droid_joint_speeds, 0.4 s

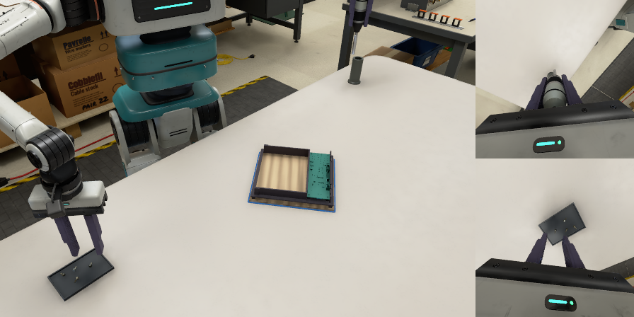R joints 81 55 -98 84 -93 74 52, 501 -359 48, 0 0 -100, -38 -93 0, 40. L joints 80 131 -72 103 98 -99 -61, 124 641 251, 1 1 -100, -57 -82 -1, 37. Torso joints 358. Base. Camera 1157 -319 718, -71 35 -61, 45 89 -1

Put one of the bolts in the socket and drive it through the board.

[0.00, 0.00, 0.00, 0.00, 0.00, 0.00, 0.00, 0.69, -0.04, -0.06, 0.13, 0.71, 0.13, 0.05, 1.29, 0.84, -0.001, 0.000, 0.000, 0.000]
